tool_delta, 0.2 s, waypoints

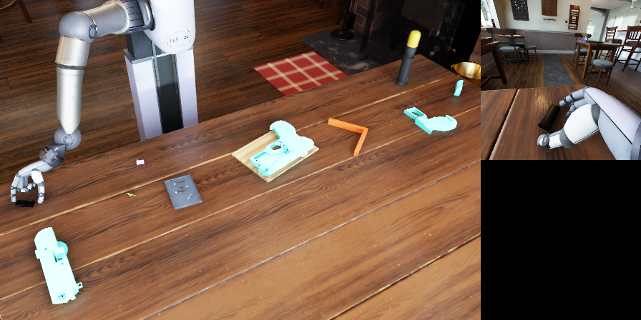R -580 873 809, -4 71 -70, -100 0 6, 42, tips 13 2 104, 12 76 105, 5 37 63, -9 34 56. Base. Camera 884, 1 67 74, 100 -1 0

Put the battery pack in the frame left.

R500500501500500500491t500507500i501492500m500500498r500500498 B500499500
